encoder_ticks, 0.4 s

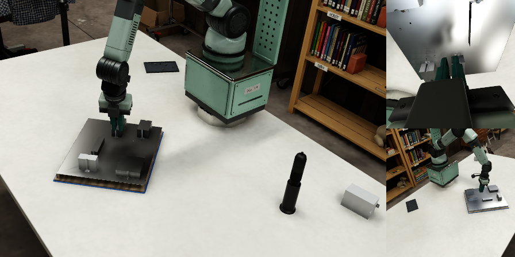R joints 5 50 13 105 -27 37 -20, 449 -17 860, -12 -12 -99, 74 -67 0, 10. Camera 1040 1032 1687, -54 -62 -57, -78 62 7
2106,2612,2196,3242,1735,2471,1825,10

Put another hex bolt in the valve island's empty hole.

2212,2549,2169,3386,1665,2361,1720,10
